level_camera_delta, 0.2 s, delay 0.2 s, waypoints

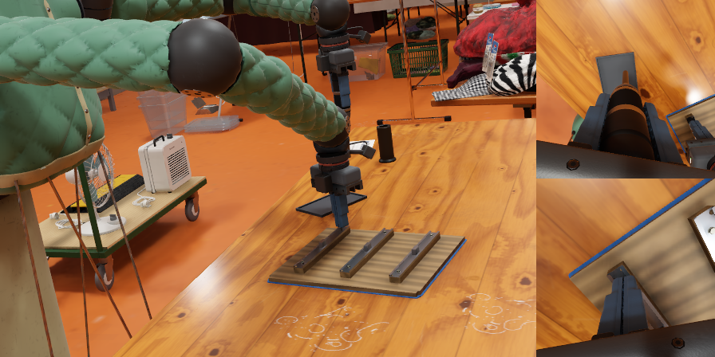R 65 593 1596, 0 100 0, 61 0 -79, 0. L 115 388 1843, 0 100 0, 29 0 -96, 35. Camera 635, -4 29 96, 99 15 0

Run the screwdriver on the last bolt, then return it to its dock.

R498500500500499500505 L498498500501500500490
